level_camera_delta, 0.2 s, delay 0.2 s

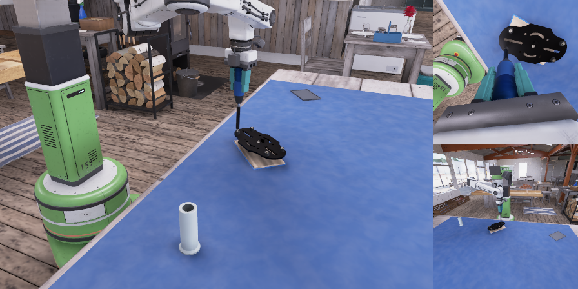R 78 345 1092, 0 100 0, 77 0 -63, 34. Base. Camera 557, 0 46 89, 100 0 0

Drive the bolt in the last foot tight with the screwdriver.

R502500499500500500466
